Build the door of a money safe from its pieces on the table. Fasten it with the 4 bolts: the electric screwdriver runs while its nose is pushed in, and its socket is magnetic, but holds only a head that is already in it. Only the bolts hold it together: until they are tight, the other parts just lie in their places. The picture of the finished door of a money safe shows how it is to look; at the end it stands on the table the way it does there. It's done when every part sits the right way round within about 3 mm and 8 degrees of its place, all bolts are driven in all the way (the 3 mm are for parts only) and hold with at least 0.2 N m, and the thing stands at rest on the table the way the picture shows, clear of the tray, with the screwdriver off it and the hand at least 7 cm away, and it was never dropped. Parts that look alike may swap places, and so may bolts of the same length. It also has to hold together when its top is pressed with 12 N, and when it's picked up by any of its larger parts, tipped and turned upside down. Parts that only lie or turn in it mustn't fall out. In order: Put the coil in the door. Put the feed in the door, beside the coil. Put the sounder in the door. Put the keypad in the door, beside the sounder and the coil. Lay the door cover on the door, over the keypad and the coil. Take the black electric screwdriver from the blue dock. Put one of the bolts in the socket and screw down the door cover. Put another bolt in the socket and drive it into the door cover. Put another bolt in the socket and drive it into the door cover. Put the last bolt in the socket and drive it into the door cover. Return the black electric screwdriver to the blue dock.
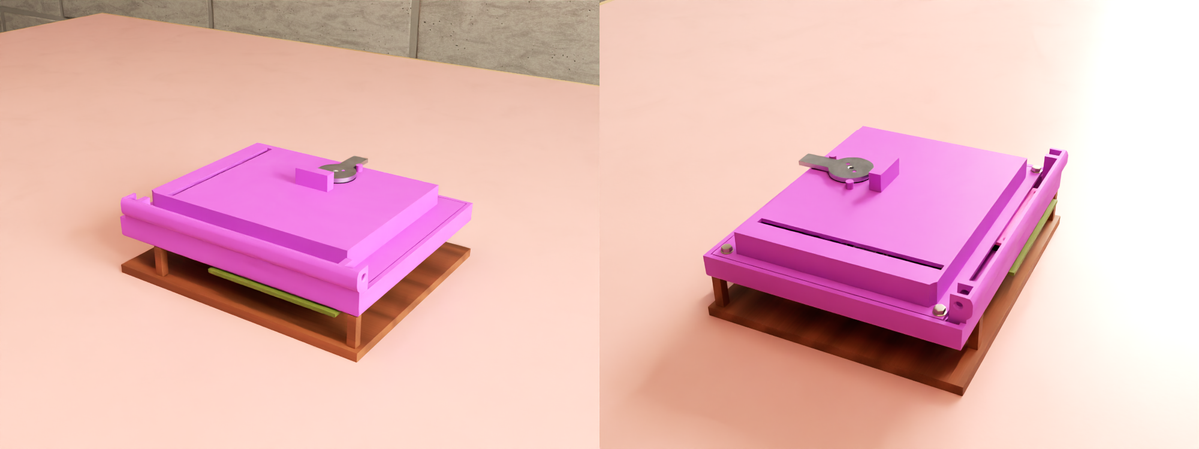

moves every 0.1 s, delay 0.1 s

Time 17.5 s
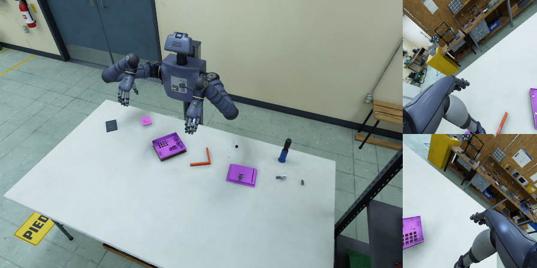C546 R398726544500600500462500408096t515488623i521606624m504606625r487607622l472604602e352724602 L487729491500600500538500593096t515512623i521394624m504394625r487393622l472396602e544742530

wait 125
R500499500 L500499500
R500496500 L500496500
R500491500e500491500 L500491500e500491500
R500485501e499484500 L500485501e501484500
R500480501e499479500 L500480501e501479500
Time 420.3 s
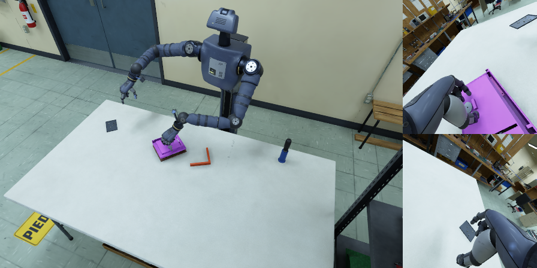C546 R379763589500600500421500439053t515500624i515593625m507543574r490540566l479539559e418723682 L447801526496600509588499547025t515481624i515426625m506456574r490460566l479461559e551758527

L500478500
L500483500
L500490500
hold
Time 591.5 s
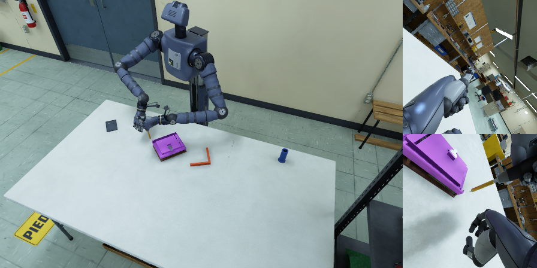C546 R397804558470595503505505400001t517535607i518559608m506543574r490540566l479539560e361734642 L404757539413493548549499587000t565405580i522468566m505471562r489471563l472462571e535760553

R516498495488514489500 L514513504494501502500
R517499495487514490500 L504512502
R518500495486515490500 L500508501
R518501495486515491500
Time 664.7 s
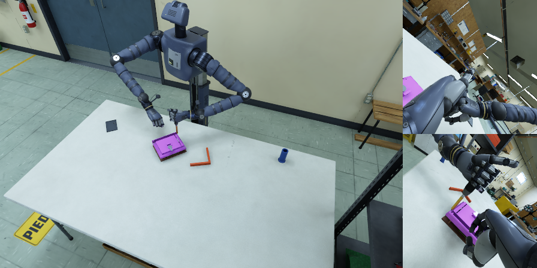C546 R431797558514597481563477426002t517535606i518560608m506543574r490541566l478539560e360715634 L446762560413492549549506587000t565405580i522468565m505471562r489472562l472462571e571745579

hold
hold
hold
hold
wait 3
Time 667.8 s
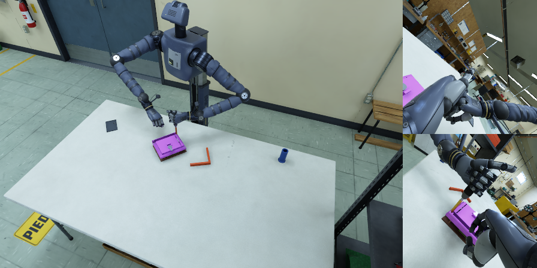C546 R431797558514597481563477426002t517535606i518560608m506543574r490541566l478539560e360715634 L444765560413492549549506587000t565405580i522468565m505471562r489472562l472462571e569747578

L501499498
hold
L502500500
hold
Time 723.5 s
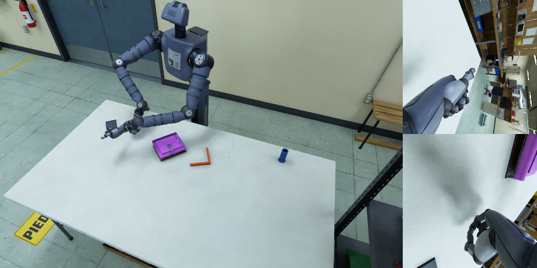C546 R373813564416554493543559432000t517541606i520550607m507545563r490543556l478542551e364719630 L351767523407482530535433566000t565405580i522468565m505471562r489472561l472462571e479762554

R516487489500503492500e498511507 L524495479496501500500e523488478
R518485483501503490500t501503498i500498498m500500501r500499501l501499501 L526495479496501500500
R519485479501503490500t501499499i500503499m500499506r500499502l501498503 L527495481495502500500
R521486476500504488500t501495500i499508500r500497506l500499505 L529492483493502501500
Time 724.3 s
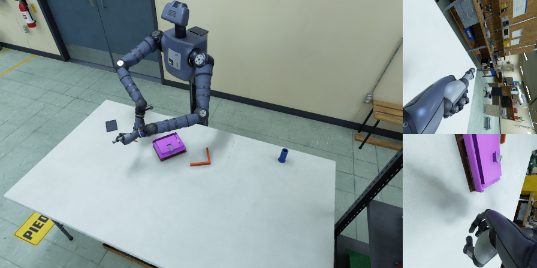C546 R390804548437578500553543427001t518535607i518559608m506543573r490540563l479539559e368722627 L375762508408485536538447576000t565405580i522468565m505471562r489472561l472462571e501754540

R523491472495506481500r500500502l500500501 L542488499487502504500
R524488471493506479500r500500502 L547488501485502505500
R524486473492506478500r500500502 L550488504484502505500r500499495
R522488475491507478500 L550491508483502506500
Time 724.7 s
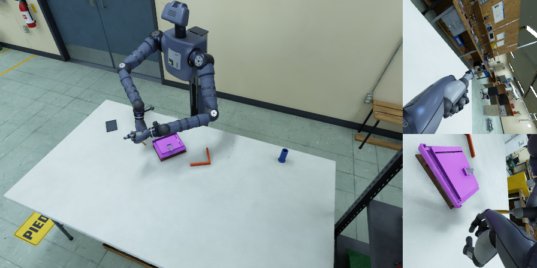C546 R400800536462593498556521419002t518534607i519560608m506543574r490540565l479539560e371725625 L394757507410487541543466583000t565404580i522468565m505471562r489472561l472462571e517757544

R521491476490507478500 L549495511483502506500
R520495478490506478500 L549500513483502506500
R518498480490506479500e508518503 L549502513483502507500
R515500484491506483500 L543506512486502506500
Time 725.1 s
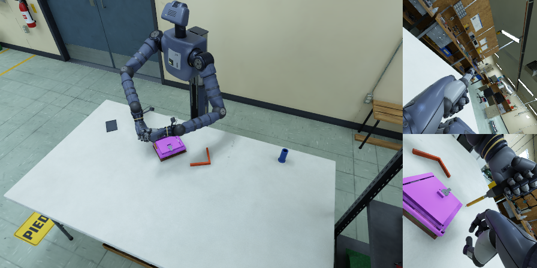C546 R411797525494599486549491413002t518535607i519559608m506543574r490540566l479539560e375732625 L416756512412491546547492588000t565404580i522468565m505471562r489472561l472462571e530766559

R511500488493504487500 L534509510489502505500
R506500493496502492500 L520512506493502503500
L507514503
L500511501
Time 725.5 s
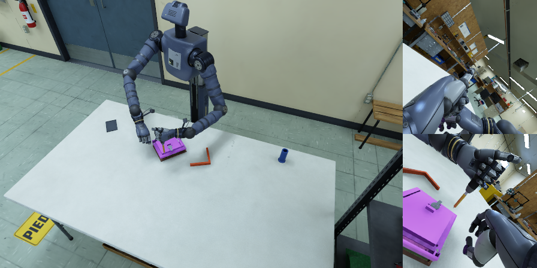C546 R415797520509597478542476412002t518535607i519559608m506543574r490540566l479539560e378738626 L428760515413492549549507587000t565404580i522468565m505471562r489472561l472463571e533773573

hold
hold
L500499500499500500500
hold
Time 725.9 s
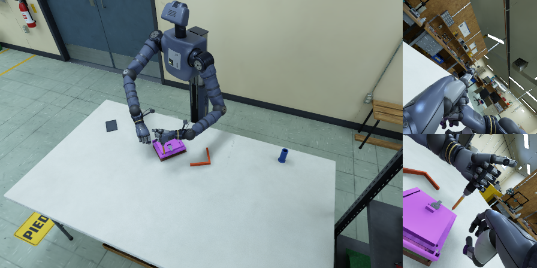C546 R415797520509597478542476412002t518535607i519559608m506543574r490540566l479539560e378738626 L428762515414491550549507587000t565404580i522468565m505471562r489472561l472463571e532773574

hold
L500500501
hold
hold
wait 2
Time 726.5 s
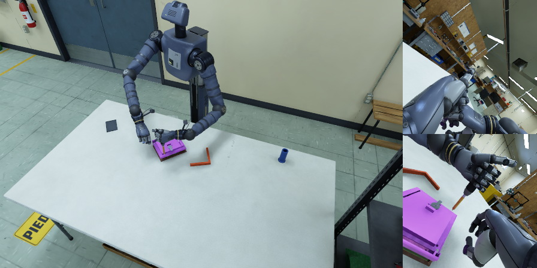C546 R415797520509597478542476412002t518535607i519559608m506543574r490540566l479539560e378738626 L428762515414491550549508587000t565404580i522468565m505471562r489472561l472463571e532774574

hold
hold
hold
R500500500
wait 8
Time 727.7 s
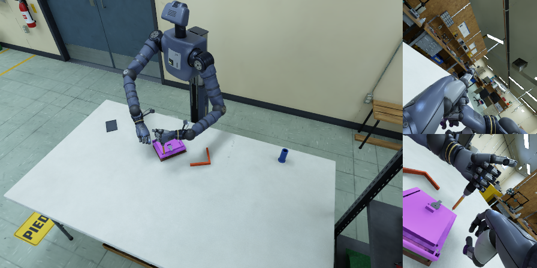C546 R415797520509597478542476412002t518535607i519559608m506543574r490540566l479539560e378738626 L428762515414491550549508587000t565404580i522468565m505471562r489472561l472463571e532774574

hold
hold
hold
hold
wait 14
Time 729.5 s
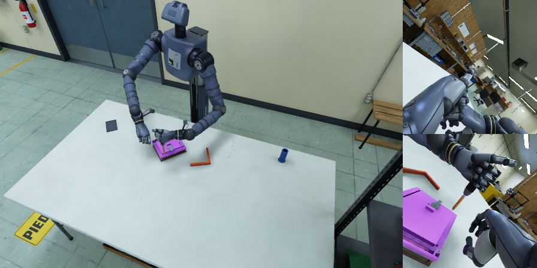C546 R415797520509597478542476412002t518535607i519559608m506543574r490540566l479539560e378738626 L428762515414491550549508587000t565404580i522468565m505471562r489472561l472463571e532774574

hold
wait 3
L500501501
L499503501
L499505501
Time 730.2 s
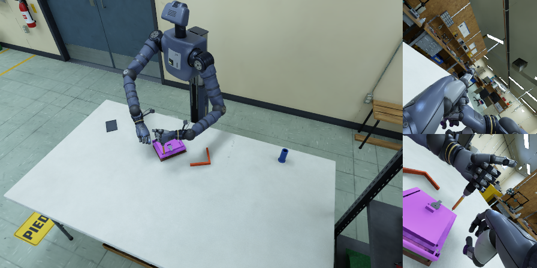C546 R415797520509597478542476412002t518535607i519559608m506543574r490540566l479539560e378738626 L428762515414491550549508587000t565404580i522468565m505471562r489472561l472463571e531774574

L499505501
L499503502
L500501502
L500500503
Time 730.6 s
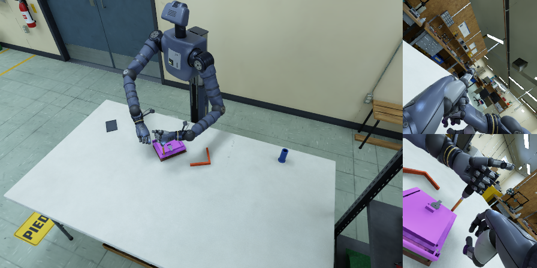C546 R415797520509597478542476412002t518535607i519559608m506543574r490540566l479539560e378738626 L428764516414491550549508587000t565404580i522468565m505471562r489472561l472463571e530774575

L499500503
hold
L498499500
L498499499
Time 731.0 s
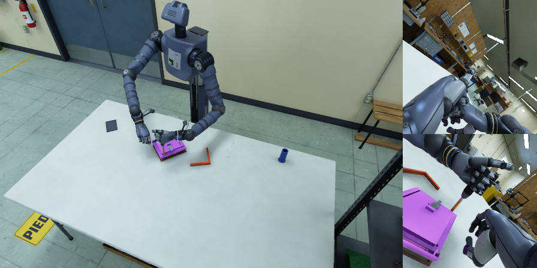C546 R415797520509597478542476412002t518535607i519559608m506543574r490540566l479539560e378738626 L427765516414492550549508587000t565404580i522468565m505471562r489472561l472463571e530775576

L500500498
L501500498
L502500499
L502500501
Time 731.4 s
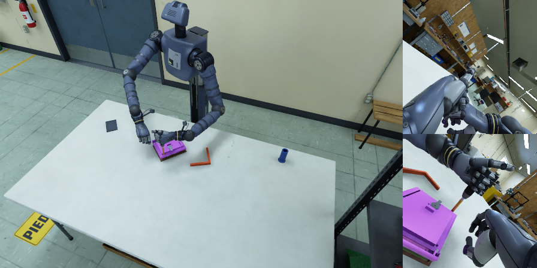C546 R415797520509597478542476412002t518535607i519559608m506543574r490540566l479539560e378738626 L427765515414492550549508587000t565404580i522468565m505471562r489472561l472463571e530774575

L502500502
L501500502
L499500502
L498500501
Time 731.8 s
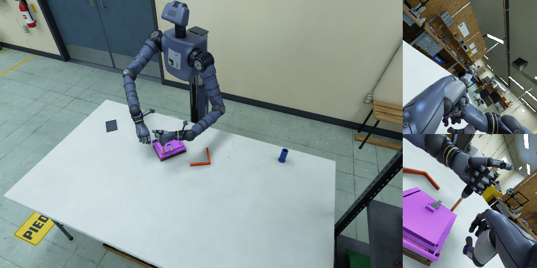C546 R415797520509597478542476412002t518535607i519559608m506543574r490540566l479539560e378738626 L428765516414492550549508587000t565404580i522468565m505471562r489472561l472463571e530774575

L497500500
L498501499
L500500498
L501499498
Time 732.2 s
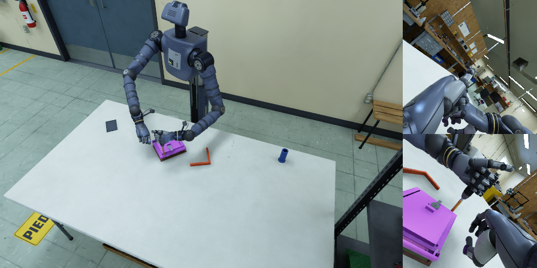C546 R415798520509597478542476412002t518535607i519559608m506543574r490540566l479539560e378738626 L427765515414492550549507587000t565404580i522468565m505471562r489472561l472463571e530775575

L502499499
L502499500
L502499502
L501499503
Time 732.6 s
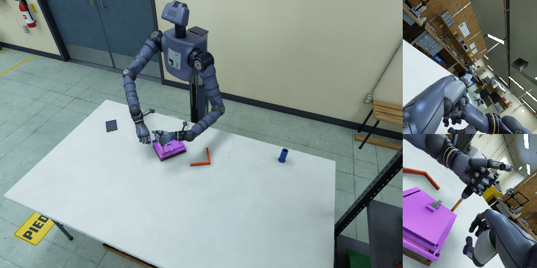C546 R415797520509597478542476412002t518535607i519559608m506543574r490540566l479539560e378738626 L428765515414491549549507587000t565404580i522468565m505471562r489472561l472463571e530775575

L499500503
hold
L499501500
L499501499
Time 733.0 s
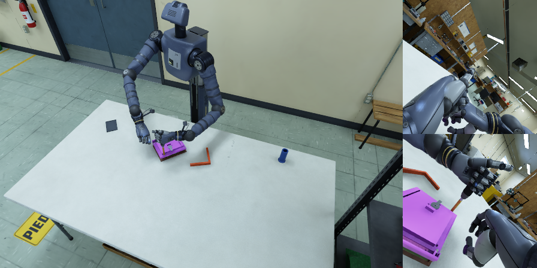C546 R415797520509597478542476412002t518535607i519559608m506543574r490540566l479539560e378738626 L428765516414491550549508587000t565404580i522468565m505471562r489472561l472463571e530775576

hold
hold
hold
hold
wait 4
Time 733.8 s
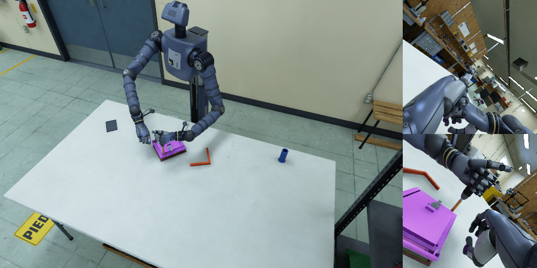C546 R415797520509597478542476412002t518535607i519559608m506543574r490540566l479539560e378738626 L427766516414491550549508587000t565404580i522468565m505471562r489472561l472463571e530775576

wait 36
R500498501
R499492502 L501501500
R497485503500501500500 L501503501
R490485509500501498500 L500503501
R481489515500501497500 L499504501
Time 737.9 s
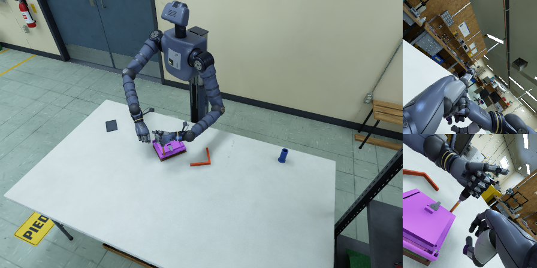C546 R415794521509597478541476412002t518535607i519559608m506543574r490540566l479539560e376737626 L427766516414491550549508587000t565404580i522468565m505471562r489472561l472463571e530775576

R474492520500502496500 L499505500
R471492523500502496500e474497527 L499506500
R472493523500502496500 L500507500
R475493521500501496500 L501507499
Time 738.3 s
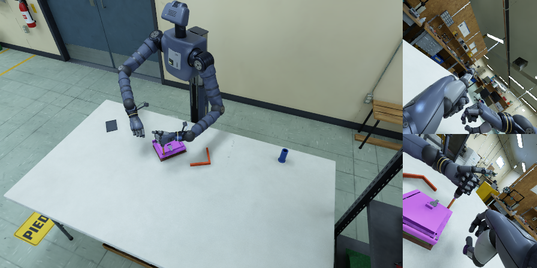C546 R405790529513596477538474411002t518535607i519559608m506543574r490540566l479539560e366736636 L427767516414492550549508587000t565404580i522468565m505471562r489472561l472463571e529775576

R474494523500501496500 L501507499
R470492525500502496500
R470494524500502497500e484496529 L500507499
R474495521500502497500
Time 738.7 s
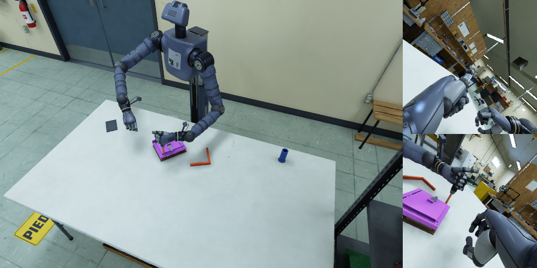C546 R393786540518595476534471410002t518535607i519559608m506543574r490540566l479539560e358736649 L427767516414492550549508587000t565404580i522468565m505471562r489472561l472463571e529775576

R473495522501502497500 L501507499
R470494526501502497500 L501508499
R471493524501502498500
R475494521501502499500
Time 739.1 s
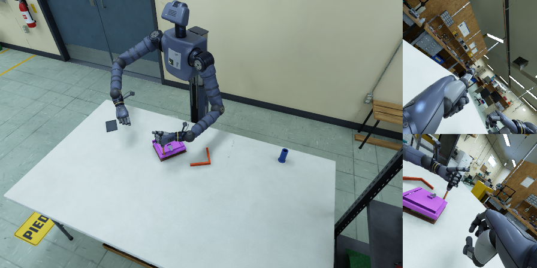C546 R381783551521595475530470409002t518535607i519559608m506543574r490540566l479539560e353734662 L427767516413493550549509587000t565404580i522468565m505471562r489472561l472463571e529775576

R475494522501502499500
R472493526501502498500e492492529
R473493526501502499500
R475493524502502500500
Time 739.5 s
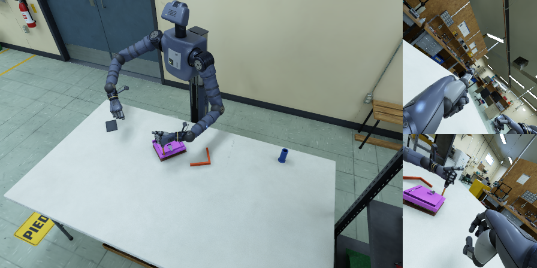C546 R370780562522594475526470408002t518535607i519559608m506543574r490540566l479539560e350732674 L427768516413493550549509587000t565404580i522468565m505471562r489472561l472463571e529775576

R475494524502502500500
R473494525502502500500
R474493526502502500500 L501507499
R475492526503503501500
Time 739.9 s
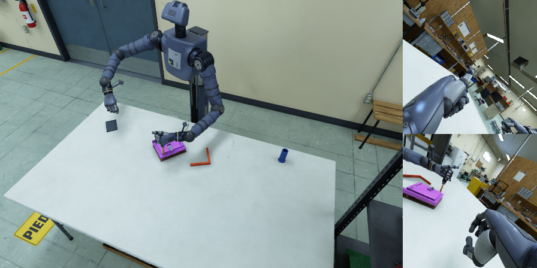C546 R357777575521595477523472407002t518535607i519559608m506543574r490540566l479539560e348729688 L427768516413493550549509587000t565404580i522468565m505471562r489472561l472463571e529775576

R476492525503503501500
R476492524503502501500e498487520
R475493526503502502500
R473493528504502503500
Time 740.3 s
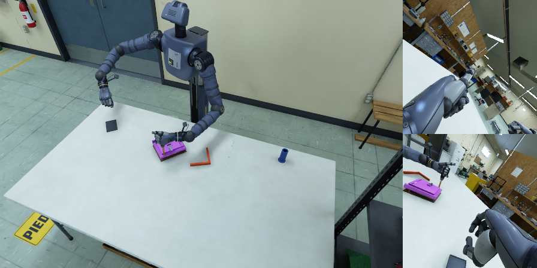C546 R346773587518596480520476405002t518535607i519559608m506543574r490540566l479539560e347723697 L427768516413493550549509587000t565404580i522468565m505471562r489472561l472463571e529775576

R475494526504502502500
R478494524503502502500
R476494526504502503500
R473492529505503504500
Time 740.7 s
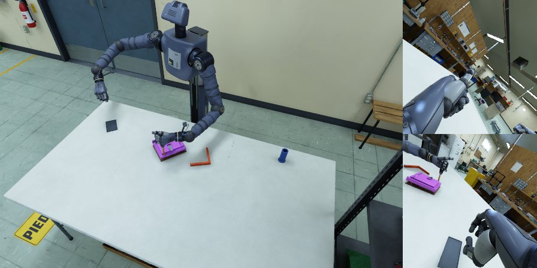C546 R337771598514598483518481403002t518535607i519559608m506543574r490540566l479539560e348721703 L427768516413493550549509587000t565404580i522468565m505471562r489472561l472463571e529775576

R475492528504503503500
R479493525504502503500e502488514
R478493526505502504500
R475491530506503504500
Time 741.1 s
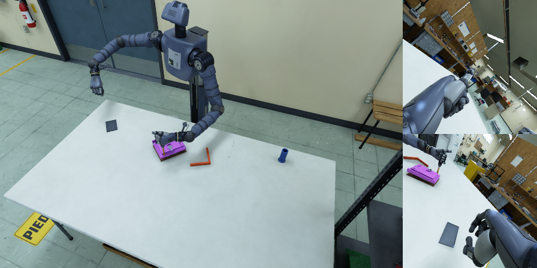C546 R325767613508599490514489402002t518535607i519559608m506543574r490540566l479539560e350715712 L427768516413493550549509587000t565404580i522468565m505471562r489472561l472463571e529776576

R473491533506503504500
R473491532506503504500
R478493525505502504500
R485496517503502503500
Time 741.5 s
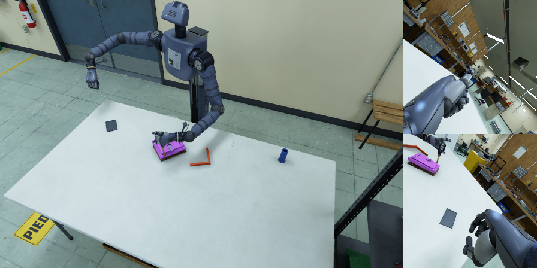C546 R315764626502600497510497401002t518535607i519559608m506543574r490540566l479539560e351712716 L427768516413493549549509587000t565404580i522468565m505471562r489472561l472462571e529776576

R492498508502501501500
hold
R500500499
hold
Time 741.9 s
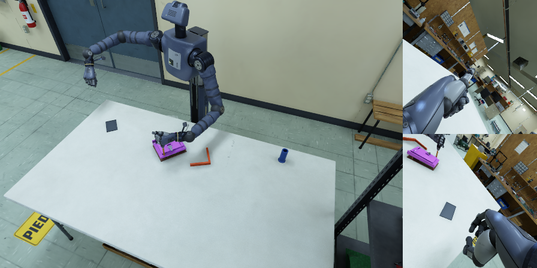C546 R311763631500600500509500400002t518535607i519559608m506543574r490540566l479539560e352711718 L427768516413493550549509587000t565404580i522468565m505471562r489472561l472462571e529776576

hold
hold
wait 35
L501502499
L501500499
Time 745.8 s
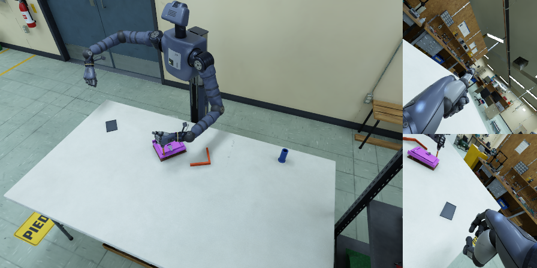C546 R311763631500600500509500400002t518535607i519559608m506543574r490540566l479539560e352711718 L427768516413493550549509587000t565404580i522468565m505471562r489472561l472462571e529776576

L501499499e501498500
R500500499 L499499497502500499500
L493501492506500495500
L487502487509500492500
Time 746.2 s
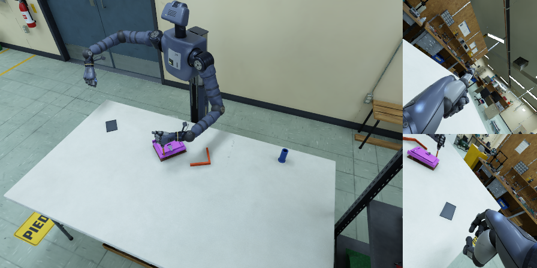C546 R311763631500600500509500400002t518535607i519559608m506543574r490540566l479539560e352710718 L427767516414492550549507587000t565404580i522468565m505471562r489472561l472462571e530775575

L485503485510500491500
L486504484510500490500e504483470
L485506485510500490500
L485507485510500490500
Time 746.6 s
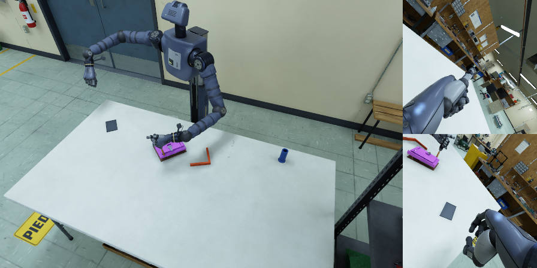C546 R311763631500600500509500400002t518535607i519559608m506543574r490540566l479539560e352711718 L420769509413498549549486586000t565404580i522468565m505471562r489472561l472463571e531767561

L486508486510500490500e498481472
L489506487509499492500
L494501492505499495500
L498495497
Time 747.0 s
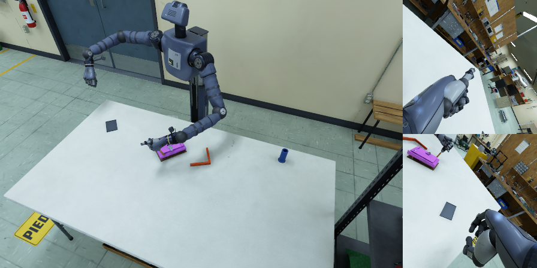C546 R311763631500600500509500400002t518535607i519559608m506543574r490540566l479539560e352711718 L415771503413502549546469583000t565404580i522468565m505471562r489472561l472463571e530761552

L501488502498500502500
L505482506495500505500
L509476509492500507500
L512473511490500509500
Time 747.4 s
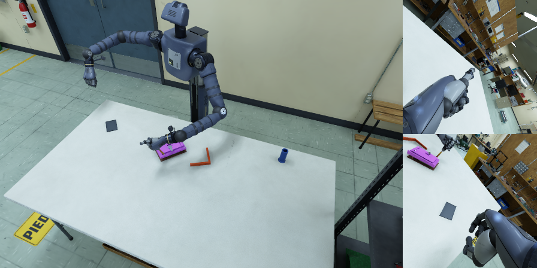C546 R311763631500600500509500400002t518535607i519559608m506543574r490540566l479539560e352711718 L415767504413501549546471584000t565404580i522468565m505471562r489472561l472463571e531761552

L513474514490500510500
L512479513492500508500
L506488507495500504500
hold
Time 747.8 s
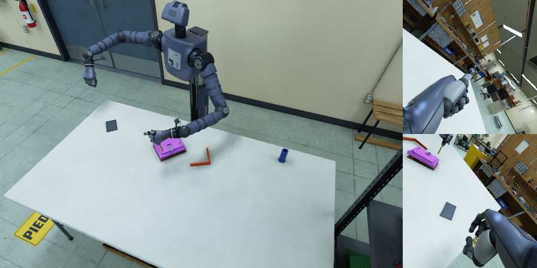C546 R311763631500600500509500400002t518535607i519559608m506543574r490540566l479539560e352711718 L421756509413496548548490587000t565404580i522468565m505471562r489472561l472463571e535765560

hold
L500500500
hold
hold
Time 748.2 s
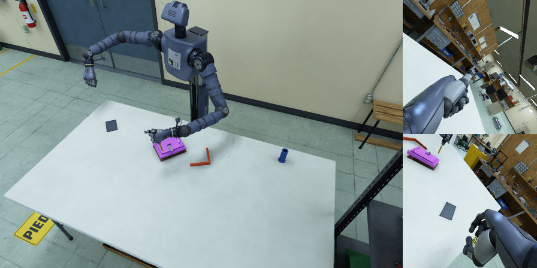C546 R311763631500600500509500400002t518535607i519559608m506543574r490540566l479539560e352711718 L421756509413496548549491587000t565404580i522468565m505471562r489472561l472463571e534765560

hold
hold
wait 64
L501499500
L505495499500499499500
